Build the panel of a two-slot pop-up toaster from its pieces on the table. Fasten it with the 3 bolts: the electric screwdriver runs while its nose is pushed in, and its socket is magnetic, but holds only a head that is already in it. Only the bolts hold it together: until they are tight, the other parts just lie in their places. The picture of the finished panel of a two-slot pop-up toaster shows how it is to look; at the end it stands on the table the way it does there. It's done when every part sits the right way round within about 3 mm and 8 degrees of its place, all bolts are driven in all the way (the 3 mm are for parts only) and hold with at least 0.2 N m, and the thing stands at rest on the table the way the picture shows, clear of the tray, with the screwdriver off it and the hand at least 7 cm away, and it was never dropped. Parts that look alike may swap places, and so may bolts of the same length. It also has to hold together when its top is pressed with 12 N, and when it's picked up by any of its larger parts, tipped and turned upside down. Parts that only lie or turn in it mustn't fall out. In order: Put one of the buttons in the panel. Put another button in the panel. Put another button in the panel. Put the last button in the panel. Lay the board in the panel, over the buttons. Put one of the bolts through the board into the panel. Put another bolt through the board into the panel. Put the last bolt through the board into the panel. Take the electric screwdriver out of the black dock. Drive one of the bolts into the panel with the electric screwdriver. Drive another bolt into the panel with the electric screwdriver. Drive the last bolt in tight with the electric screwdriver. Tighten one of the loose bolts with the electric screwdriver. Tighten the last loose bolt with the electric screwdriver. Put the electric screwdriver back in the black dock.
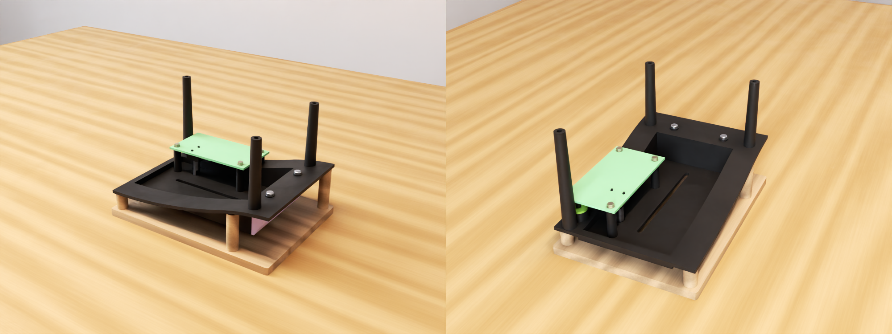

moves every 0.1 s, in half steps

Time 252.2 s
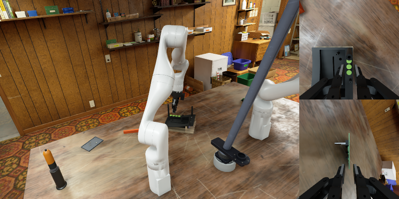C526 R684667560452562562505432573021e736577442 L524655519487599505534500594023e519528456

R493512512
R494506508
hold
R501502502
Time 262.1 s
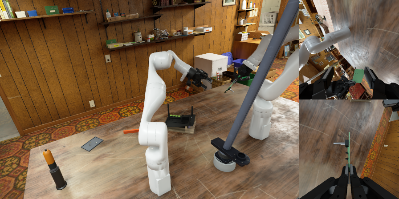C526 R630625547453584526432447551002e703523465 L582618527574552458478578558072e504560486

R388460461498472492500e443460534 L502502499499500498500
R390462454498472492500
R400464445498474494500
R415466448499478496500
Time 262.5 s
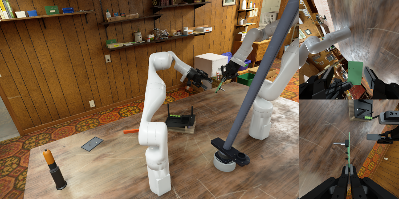C526 R607617537455588515420453537002e690515470 L582618527575551458478579558072e503561486

R445476462498484499500e477488507
R471488481498490501500
R490494495
R498498501
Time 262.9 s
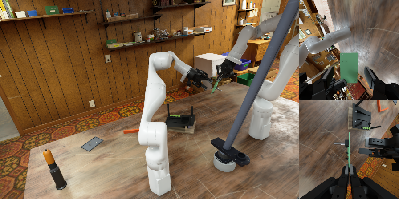C526 R599614532455588511417454531002e687513471 L582618527575551458478579558072e503561486

R501500502500500500500
hold
hold
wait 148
L504502499
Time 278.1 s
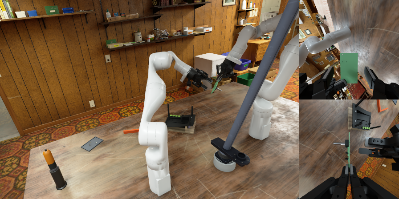C526 R599614532455588511417454531002e687513471 L582618527575552458478579558072e503561486

L509506495
L520512490
L526514488
L528514489
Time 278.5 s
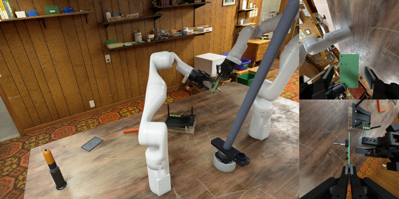C526 R599614532455588511417454531002e687513471 L585620525575551458478579558072e505560485

L524514491
L520512492498500501500
L515508493
L508504500
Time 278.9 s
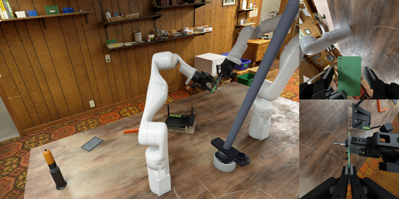C526 R599614532455588511417454531002e687513471 L590623524575551458478579557072e508561485

hold
hold
hold
hold
L500500500
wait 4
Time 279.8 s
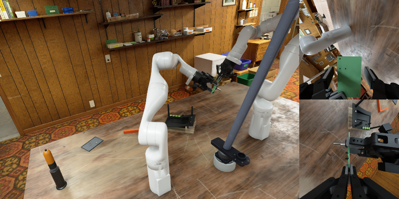C526 R599614532455588511417454531002e687513471 L590623524575551458478579557072e508561485

L500500500500500500460
L500500500500500500460
L500500500500500500460
L500500500500500500490
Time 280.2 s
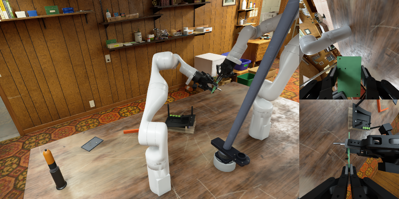C526 R599614532455589511417454531002e687513471 L590623524575551458478579557052e508561485

L500500500500500500490
L500500500500500500490
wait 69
R500500500500500500514
R500500500500500500508
hold
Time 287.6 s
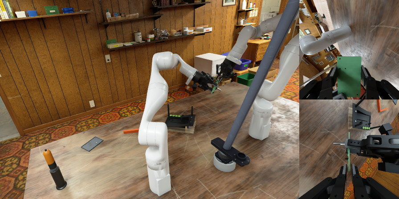C526 R599614532455589511417454531022e687513471 L590623524575551458478579557052e508561485

hold
hold
hold
R500498500 L500502500
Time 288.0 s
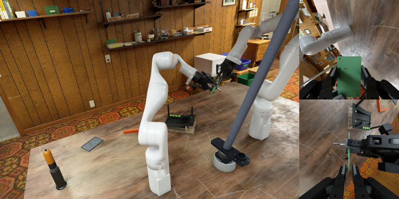C526 R599614532455588511417454531014e687513471 L590623524575551458478579557052e508561485

R502494499 L498504501
R508484498 L494510502
R515470495 L487520504502500501500
R522454496 L473526506507504504500
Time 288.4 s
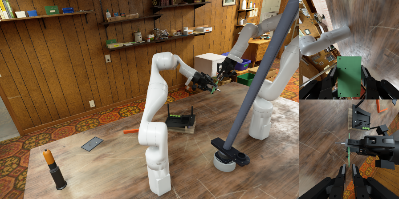C526 R601610531455588511417454531014e689514469 L589625524575552458478578558052e507562485

R525444494 L454528508517510509500
R524452495e516510470 L437524506529514514500
R515468495 L423520502537520520500
R508484498 L414518499541524525500
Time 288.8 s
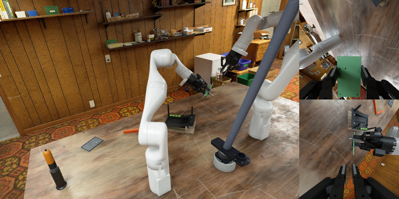C526 R605601530455588511417453531014e693516463 L577631525565566463478564574052e505555482

L410518494542528527500
L411518489540530530500e515428447
L410516485538530530500
L411516483535532531500
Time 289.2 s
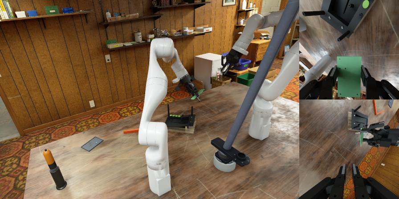C526 R606600530455588511417454531014e693516463 L558635523544586474486535592052e507540472

L409518483533534532500
L413522480531534533500
L413524480529534533500
L420532478527536534500
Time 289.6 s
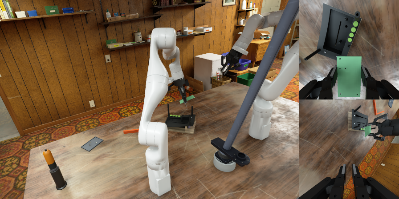C526 R606600530455588511417454531014e693516463 L539639520519597487505512599052e508529461

L425542479524536537500e536470454
L436552482521534535500
L452560485519532534500
L470560490512524526500
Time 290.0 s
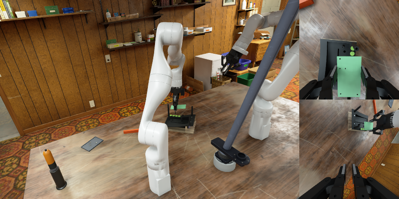C526 R606600530455588511417454531014e693516463 L525650516493600501528501596052e515525453

L488556493507514515500
L496540499504504507500
L502524499
L504510499
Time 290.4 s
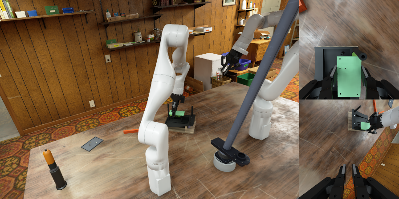C526 R606600530455588511417454531014e693516463 L523658515486599505534500594052e520527455

hold
hold
hold
L501500502
hold
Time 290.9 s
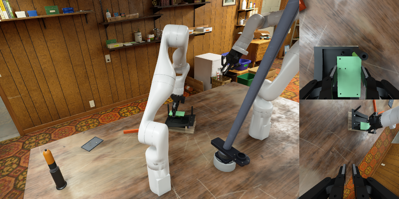C526 R606600530455588511417454531014e693516463 L523659515486599505534500594052e520527455

hold
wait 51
L498500501
L498502501
L494504502
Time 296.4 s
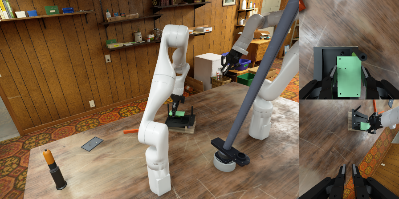C526 R606600530455588511417454531014e693516463 L523659516486599505534500594052e520528455

L492506502498500501500
L492504502
L496502501
hold
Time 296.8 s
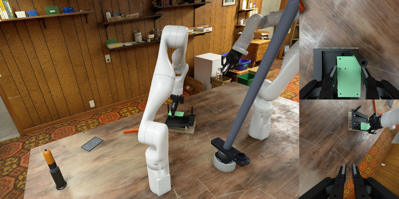C526 R606600530455588511417454531014e693516463 L522660516486599505534501594052e520528456

hold
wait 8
L500502500
L500504500
hold
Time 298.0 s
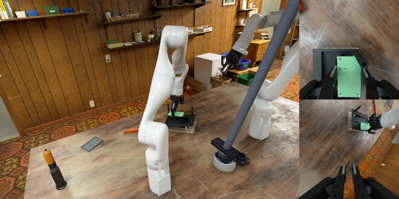C526 R606600530455588511417454531014e693516463 L522660516486599504534501594052e520528456

L500504500
L500504500
L500508500
L500508500
